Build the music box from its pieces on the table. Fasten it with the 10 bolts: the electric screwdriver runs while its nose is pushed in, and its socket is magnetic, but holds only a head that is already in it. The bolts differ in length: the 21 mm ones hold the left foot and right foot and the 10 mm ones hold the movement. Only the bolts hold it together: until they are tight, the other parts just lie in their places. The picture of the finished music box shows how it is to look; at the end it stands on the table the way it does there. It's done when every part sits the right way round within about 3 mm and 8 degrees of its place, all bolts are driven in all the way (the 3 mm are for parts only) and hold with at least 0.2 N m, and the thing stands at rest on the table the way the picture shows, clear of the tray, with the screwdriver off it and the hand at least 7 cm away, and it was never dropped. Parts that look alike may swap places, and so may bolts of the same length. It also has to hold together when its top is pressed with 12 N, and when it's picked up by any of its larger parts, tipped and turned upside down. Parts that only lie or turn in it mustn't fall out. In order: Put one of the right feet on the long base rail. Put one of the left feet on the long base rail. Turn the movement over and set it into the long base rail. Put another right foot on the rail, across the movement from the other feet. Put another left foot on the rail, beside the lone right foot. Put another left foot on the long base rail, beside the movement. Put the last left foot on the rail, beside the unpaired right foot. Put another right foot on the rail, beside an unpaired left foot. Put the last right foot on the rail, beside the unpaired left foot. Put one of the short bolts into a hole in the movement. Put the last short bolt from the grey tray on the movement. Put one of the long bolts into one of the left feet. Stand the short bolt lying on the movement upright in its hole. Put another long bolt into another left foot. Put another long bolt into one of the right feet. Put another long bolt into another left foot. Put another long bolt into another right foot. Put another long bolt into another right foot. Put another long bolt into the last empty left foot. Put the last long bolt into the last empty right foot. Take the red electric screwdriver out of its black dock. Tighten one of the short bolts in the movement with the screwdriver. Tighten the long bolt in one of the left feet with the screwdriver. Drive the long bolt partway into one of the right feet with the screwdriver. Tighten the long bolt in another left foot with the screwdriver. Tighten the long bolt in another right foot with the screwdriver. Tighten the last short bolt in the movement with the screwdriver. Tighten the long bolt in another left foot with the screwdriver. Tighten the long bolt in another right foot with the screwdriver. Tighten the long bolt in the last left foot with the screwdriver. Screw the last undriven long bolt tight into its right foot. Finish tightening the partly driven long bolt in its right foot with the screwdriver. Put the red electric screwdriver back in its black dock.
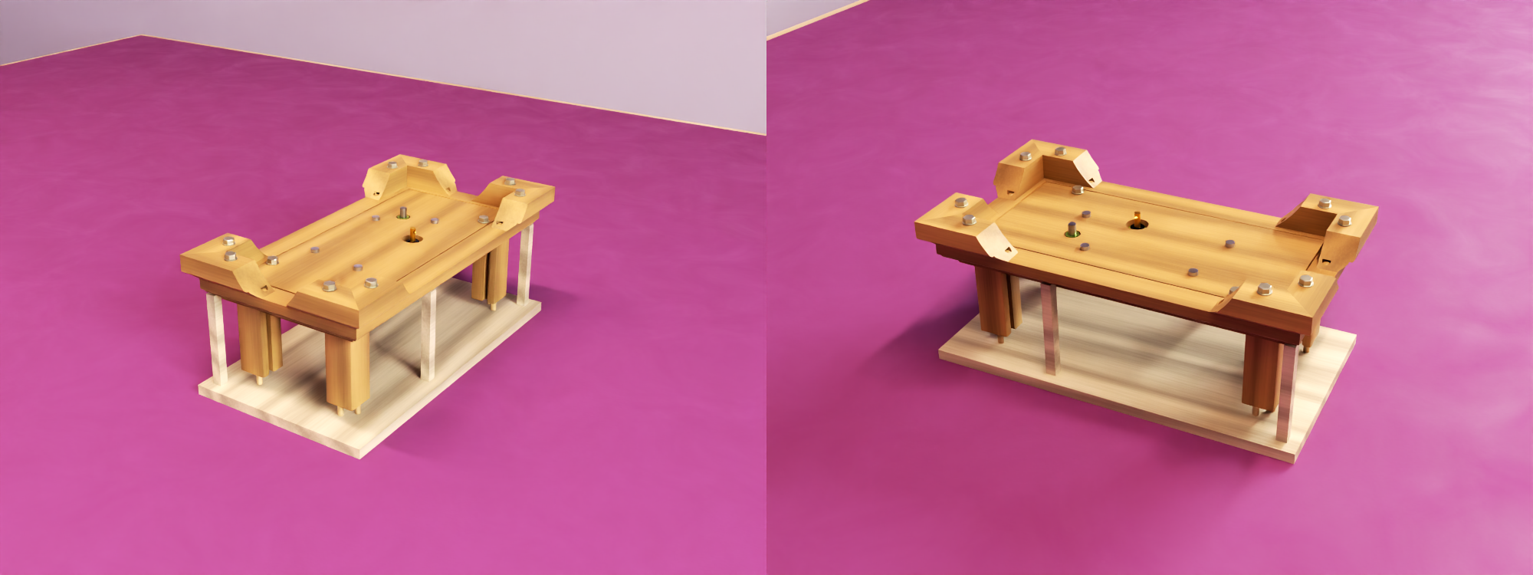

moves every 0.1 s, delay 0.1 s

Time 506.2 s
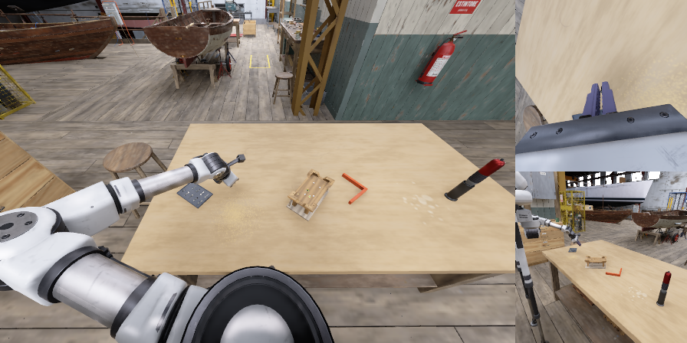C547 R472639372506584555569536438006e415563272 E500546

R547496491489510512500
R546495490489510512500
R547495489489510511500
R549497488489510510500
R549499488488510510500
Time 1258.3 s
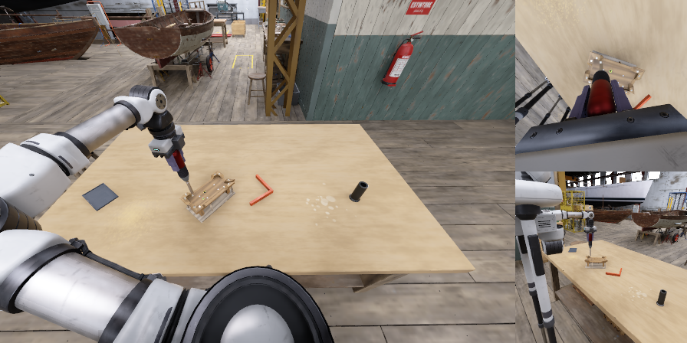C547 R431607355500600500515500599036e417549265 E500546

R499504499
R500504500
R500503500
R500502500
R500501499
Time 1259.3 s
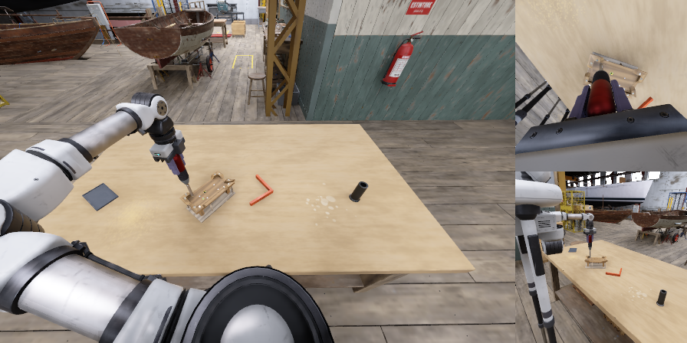C547 R430610355500600500515500599036e416551265 E500546

hold
hold
R500501500499500500500
hold
hold
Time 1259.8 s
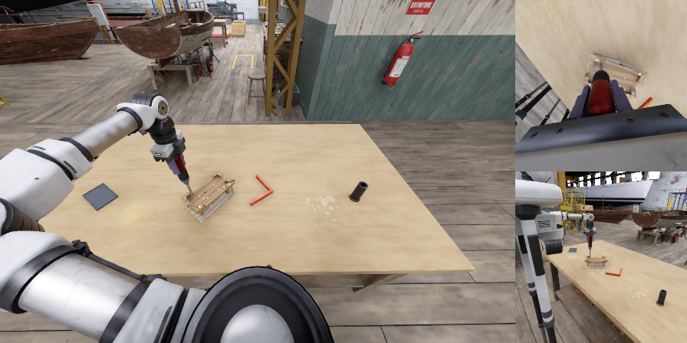C546 R430610355500600500515500599036e416550265 E500546

Re502492500
hold
hold
hold
hold
hold
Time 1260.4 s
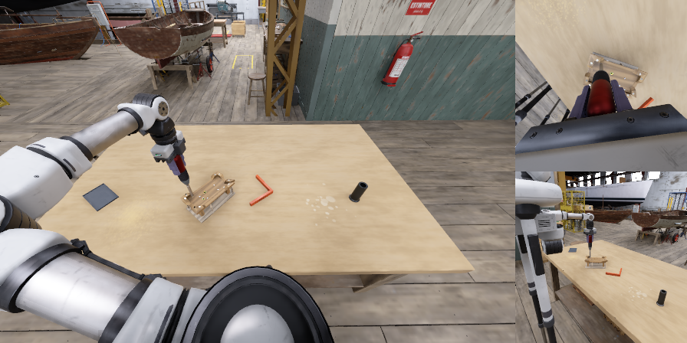C547 R430611355500600500515500599036e417549265 E500546

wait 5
R500502500
R500503500
hold
hold
hold
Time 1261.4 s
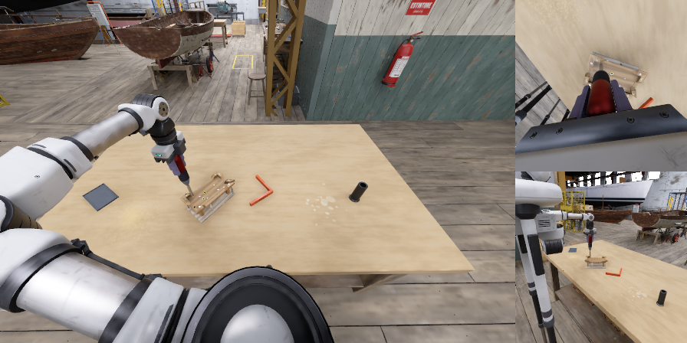C546 R430611355500600500515500599036e417549265 E500546

R499502500
hold
R500502500
R500502500
hold
R500503500
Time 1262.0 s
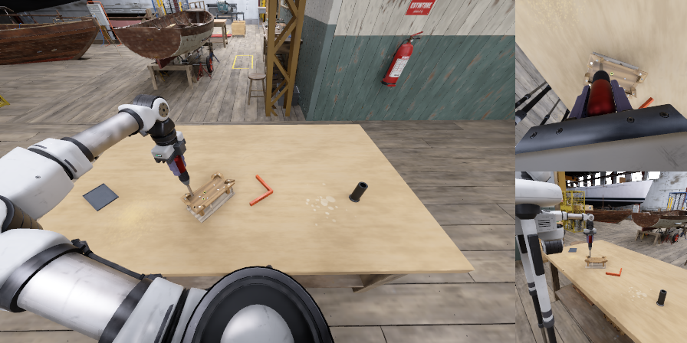C546 R430612355500600500515500599036e417549266 E500546

hold
hold
hold
hold
hold
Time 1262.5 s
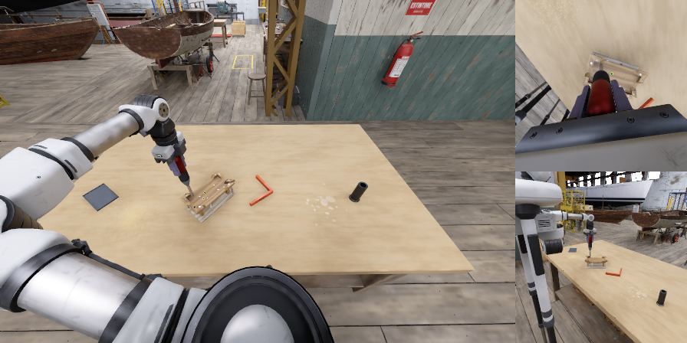C546 R430612355500600500515500599036e417549266 E500546

hold
hold
hold
hold
hold
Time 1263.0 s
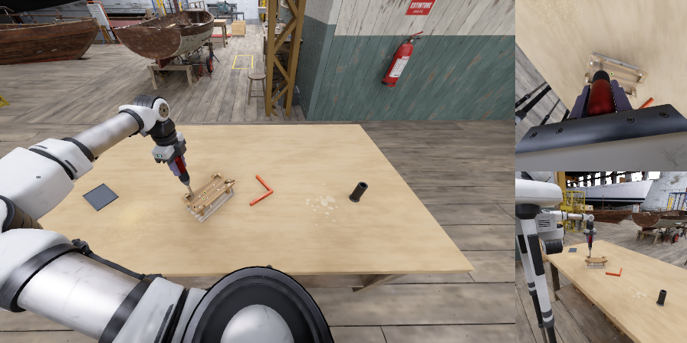C546 R430612355500600500515500599036e417549266 E500546

Re505487500
hold
R500502500
hold
hold
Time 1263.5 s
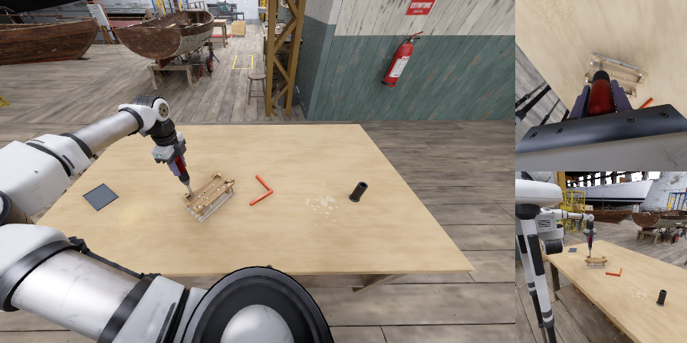C546 R430612355500600500515500599036e418546266 E500546

hold
hold
hold
hold
hold
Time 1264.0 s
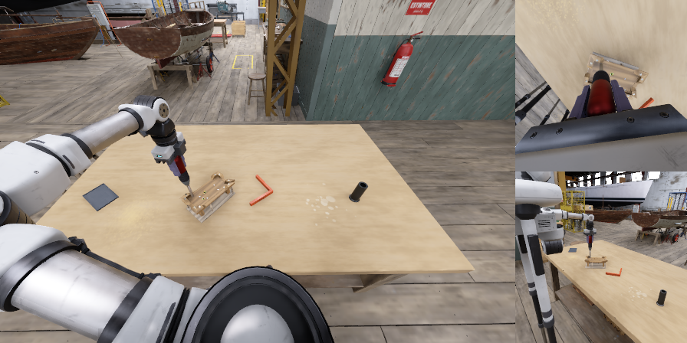C546 R430612355500600500515500599036e418546265 E500546

R500503500
hold
R500503500
R500503500
R500504500
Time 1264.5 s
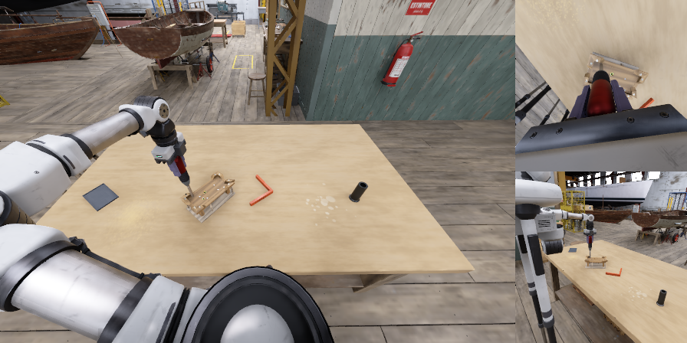C546 R430613355500600500515500599036e418546266 E500546

hold
hold
hold
R500503500
R500504500
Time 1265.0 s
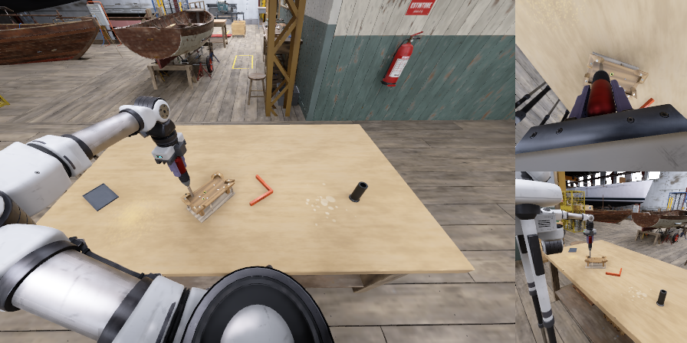C546 R430613355500600500515500599036e418546266 E500546

hold
hold
hold
hold
hold
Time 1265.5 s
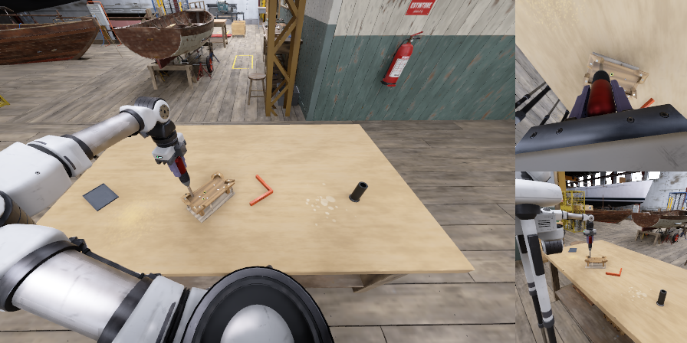C546 R430613355500600500515500599036e418547266 E500546

hold
hold
hold
Re504491501
hold
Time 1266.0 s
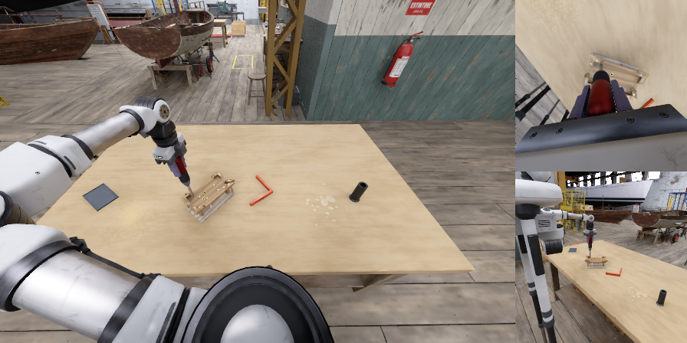C546 R430613355500600500514500599036e418547266 E500546

R500503500
hold
hold
hold
hold
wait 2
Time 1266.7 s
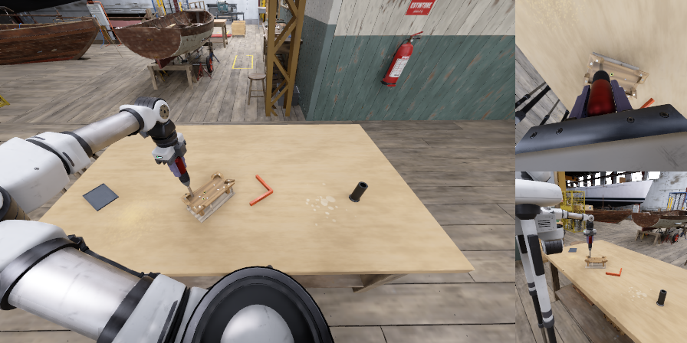C546 R430613355500600500515500599036e419544266 E500546

R500500500
R499498499500500500500
R497498496502500498500
R494500493505500496500
R492501491506501495500
R492501490507501494500
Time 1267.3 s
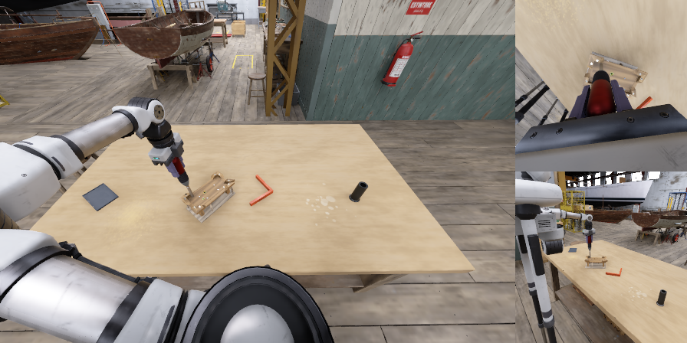C547 R429612353503600504514495599036e418545261 E500546

R492502490507500495500
R492502490506500495500
R492502491506500494500
R491503490507500494500
R492503490507500494500
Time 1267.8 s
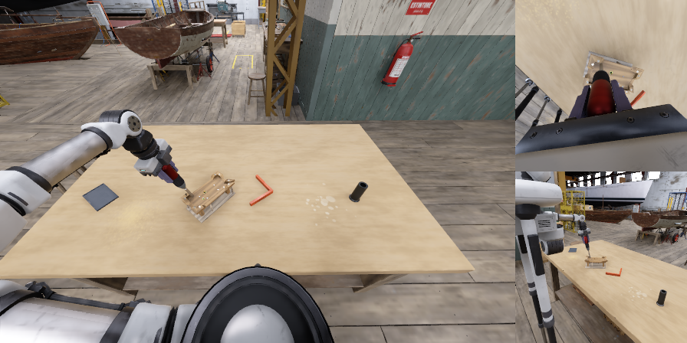C547 R424613348514597517514481597036e414551248 E500546

R492503490507500495500
R492504491507500495500
R492504491507500494500
R494500493505500496500
R496496495503500498500
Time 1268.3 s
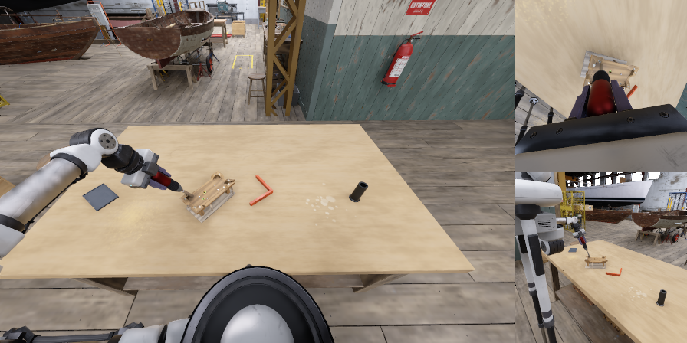C547 R420615342526591531510465593036e411561233 E500546

hold
R499498499501500499500
hold
hold
Re503487500
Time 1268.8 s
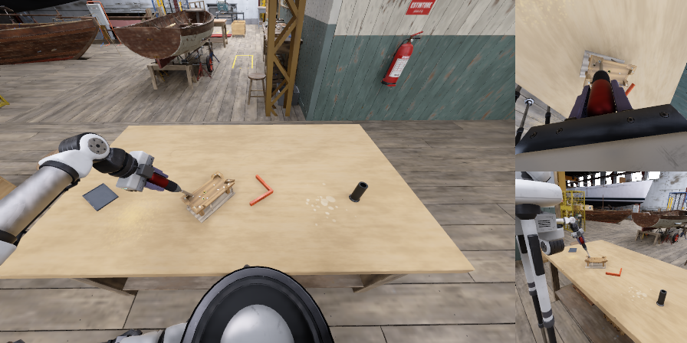C547 R419614341527590533510463592036e411562232 E500546

R500498499
hold
hold
hold
hold
R501496500
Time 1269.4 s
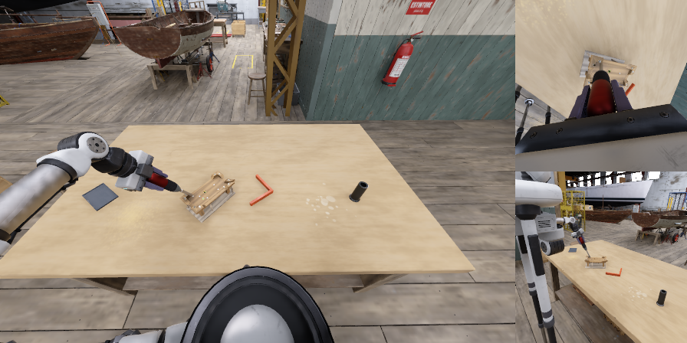C547 R419614341527590533510463592036e412558232 E500546

R501487501498500501500
R501476504495500504500
R504467509492500507500
R507465512489500509500e506473532
R509471515488500511500e504486539
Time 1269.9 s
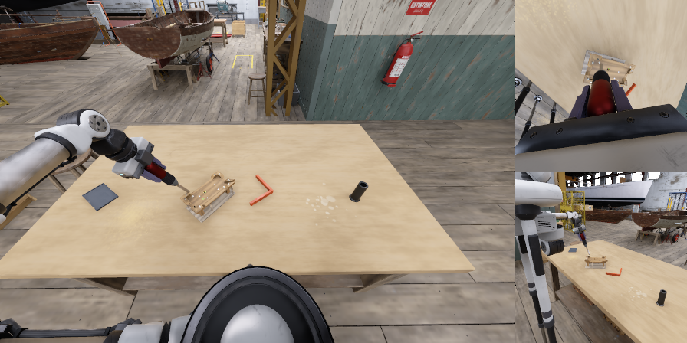C547 R420603344521595524512473595036e414550237 E500546

R509481517488500511500e504496543
R510492518487500511500e505500545
R510500516488500510500e506501542
R508510511492500507500
R505514506496500503500
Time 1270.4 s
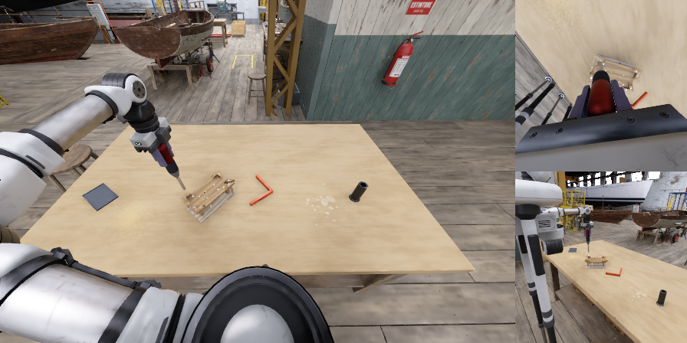C547 R425598352502600502515498599036e417546260 E500546

R502509503
hold
hold
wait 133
R497502499
R494506499
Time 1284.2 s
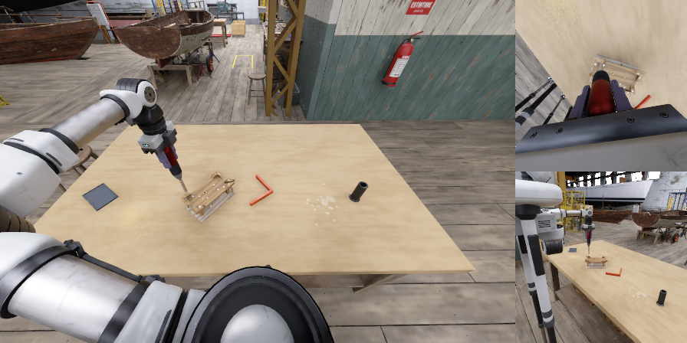C547 R426602353500600500515500599036e417547264 E500546

R495507500
R498505500
R500504500500500501500
R500503499
R500502500
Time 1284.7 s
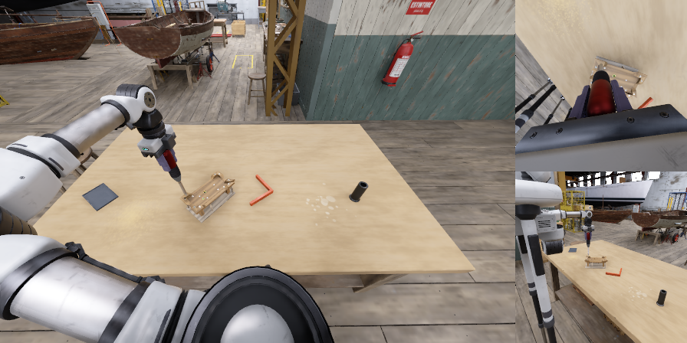C547 R424605353500600500515500599036e417549263 E500546

R500501500
hold
R500501500
R500501500
hold
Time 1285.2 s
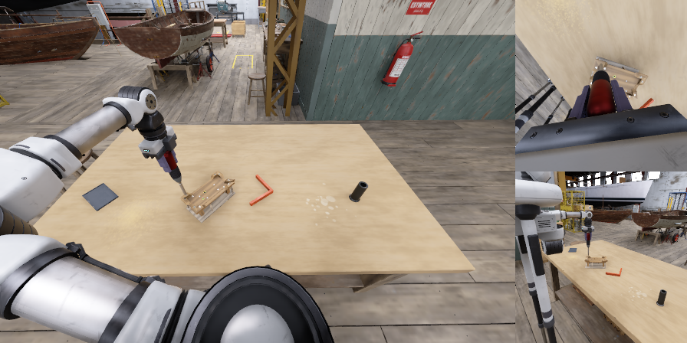C547 R424606353500600500515500599036e416549264 E500546

hold
R500500500
hold
hold
Re502492499
hold
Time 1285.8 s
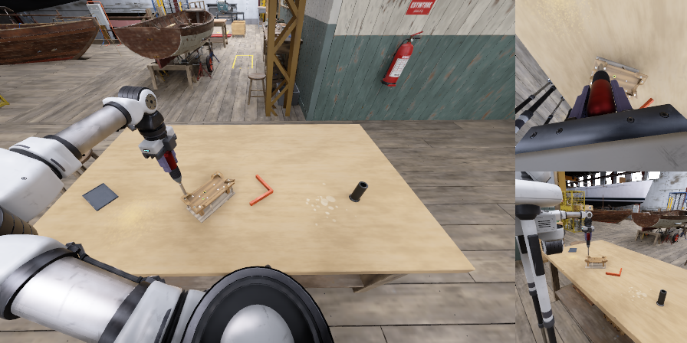C547 R424606353500600500515500599036e417548264 E500546

hold
hold
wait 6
R500499500
R500497500
hold
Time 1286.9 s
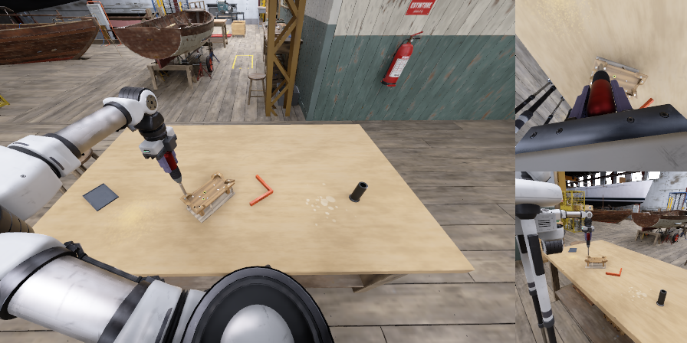C547 R424607353500600500515500599036e417548263 E500546

R500497500
hold
hold
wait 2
R500497500
R500493500
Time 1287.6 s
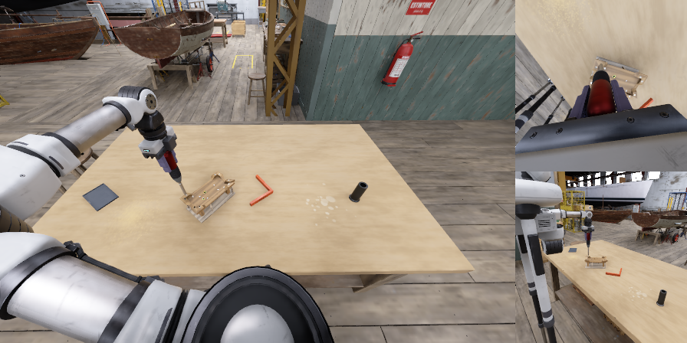C547 R424606353500600500515500599036e417547263 E500546

R501491500
R504491500
R505494500
hold
hold
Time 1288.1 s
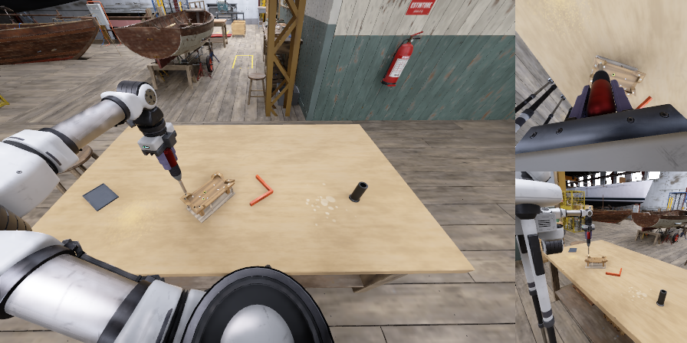C547 R425603353500600500515500599036e418546264 E500546

hold
hold
Re502495500
hold
hold
hold
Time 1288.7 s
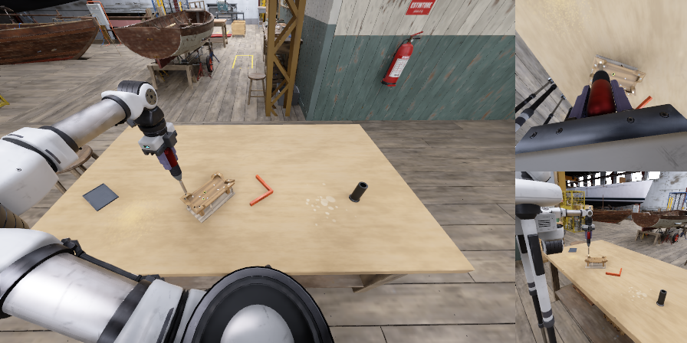C547 R425603353500600500515500599036e418545264 E500546

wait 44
R498500499
R497503499
R497504500
R499504500
R500503500
R500503499
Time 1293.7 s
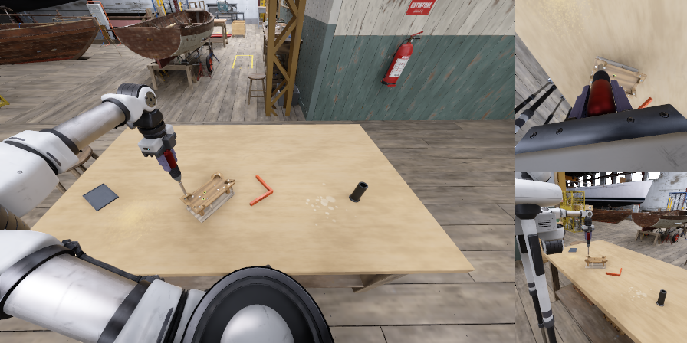C547 R424605353500600500515500599036e418546263 E500546

R500502500
R500501500
R500500500
R500500500
R500501500
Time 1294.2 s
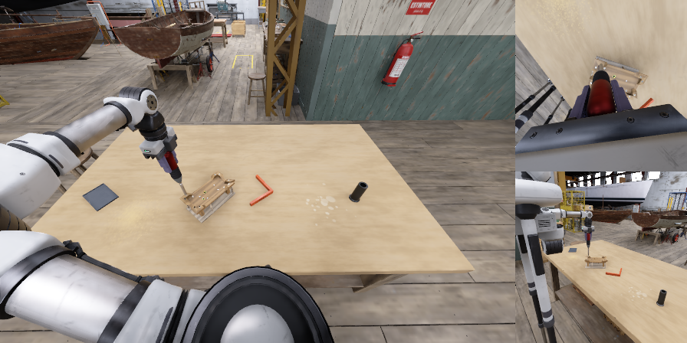C547 R424607353500600500515500599036e417546263 E500546

hold
hold
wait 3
Re503493500
hold
hold
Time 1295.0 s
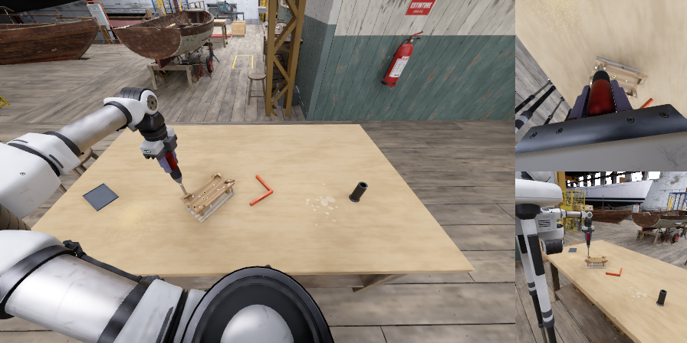C547 R424607353500600500515500599036e418545264 E500546

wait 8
R500502500
hold
R500502500
R500502500
R500503500
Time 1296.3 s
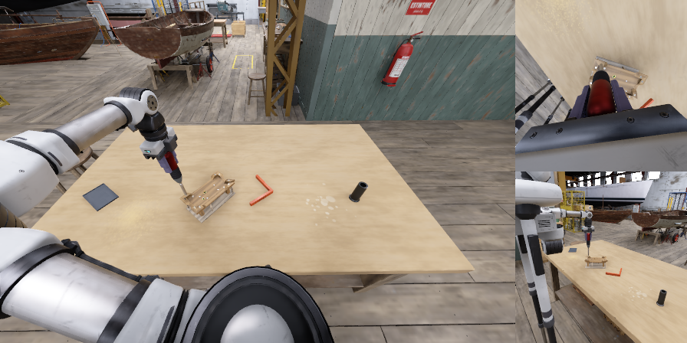C546 R424607353500600500515500599036e418545264 E500546

hold
hold
hold
R500503500
hold
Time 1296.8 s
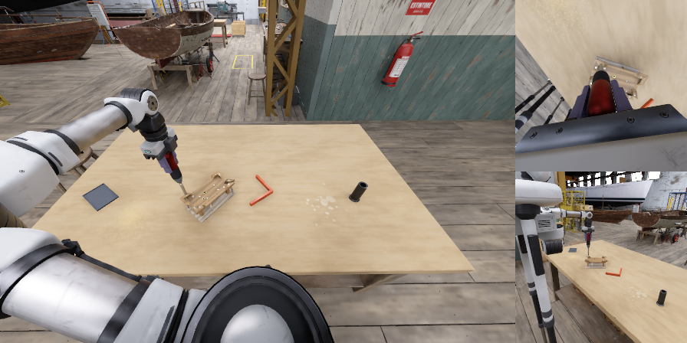C546 R424607353500600500515500599036e418545264 E500546

hold
hold
R500503500
hold
hold
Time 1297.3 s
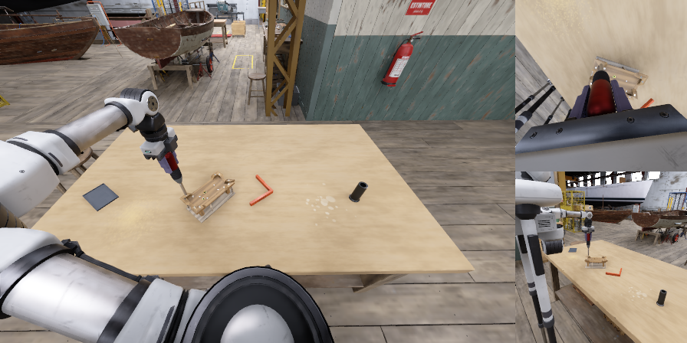C546 R424607353499600500515500599036e418545264 E500546

hold
R500502500
R500503500
hold
hold
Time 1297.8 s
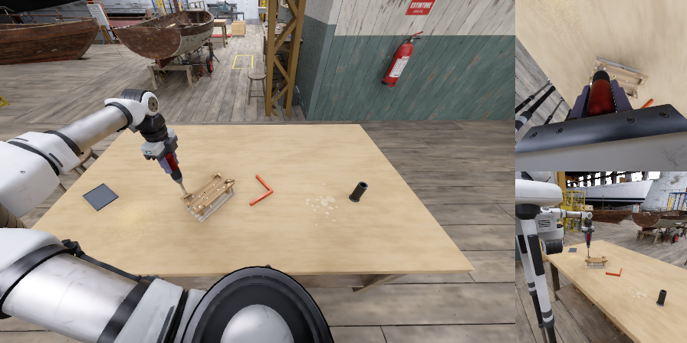C546 R424608353499600500515500599036e418545264 E500546

hold
hold
Re504490501
hold
hold
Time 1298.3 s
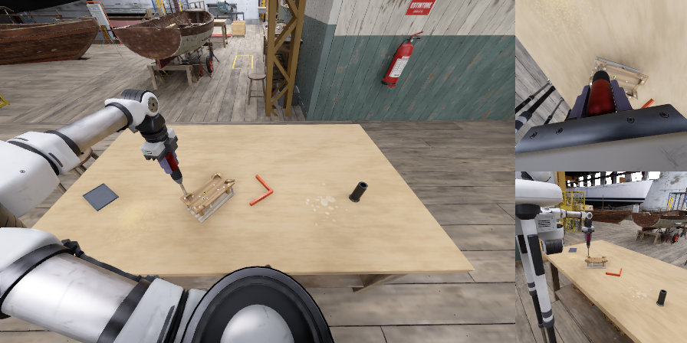C546 R424608353500600500515500599036e419544264 E500546

R500503500
hold
R500503500
R500503500
hold
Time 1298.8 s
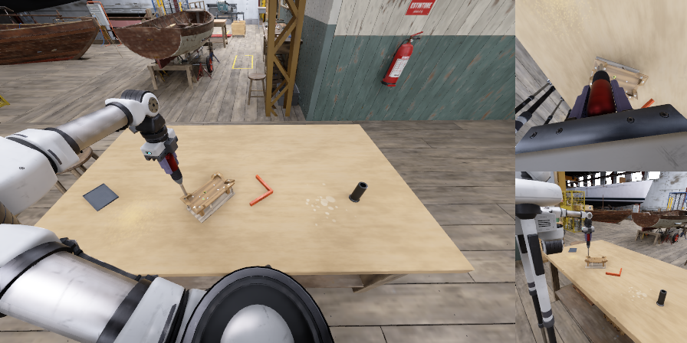C546 R424608353499600500515500599036e419543264 E500546

R500503500
hold
R500503500
hold
R500503500
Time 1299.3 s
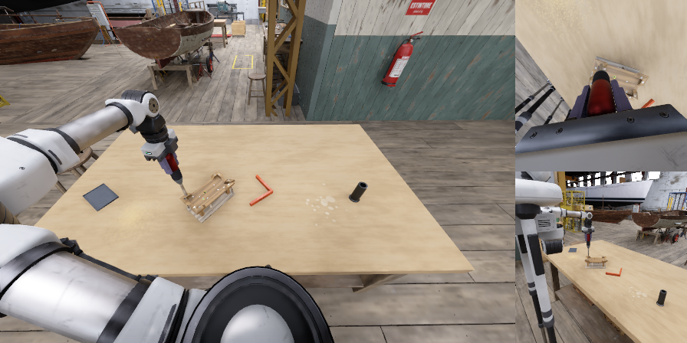C546 R424608353499600500515500599036e419543264 E500546

hold
hold
hold
Re502496501
hold
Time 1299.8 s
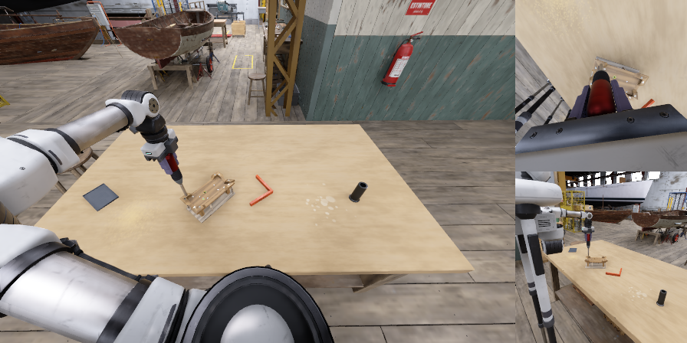C546 R424609353499600500515500599036e419542264 E500546

hold
hold
hold
hold
hold
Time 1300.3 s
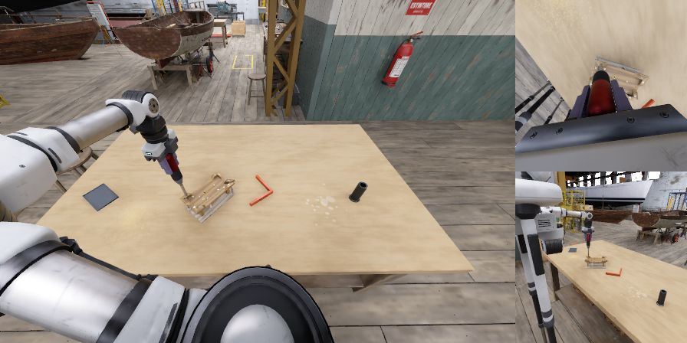C546 R424609353499600500515500599036e419542264 E500546

hold
hold
hold
hold
hold
